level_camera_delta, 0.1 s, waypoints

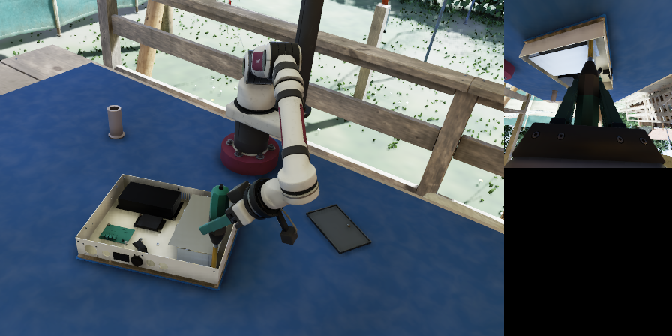R -19 619 664, -56 75 37, -55 -1 -83, 34. Camera 768, 6 58 81, 100 -9 0

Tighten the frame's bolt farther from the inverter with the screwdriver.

R501507500501500500466
